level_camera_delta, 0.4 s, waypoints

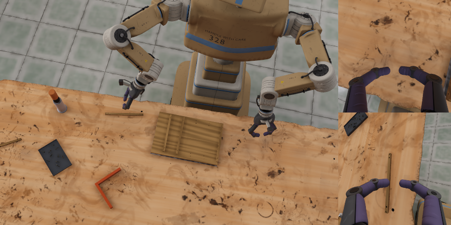R -177 1691 711, -50 82 -28, 1 33 94, 19, tips 0 -18 130, 0 17 130. L 459 1674 547, 7 91 -41, -99 0 -17, 17, tips 0 17 130, 0 -17 131. Base. Camera 1742, 2 93 37, 100 -2 0

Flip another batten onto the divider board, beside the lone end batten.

R499529463537499500499t500501500i500499500 L500500499500500500499t500500500i500500500 B500500500
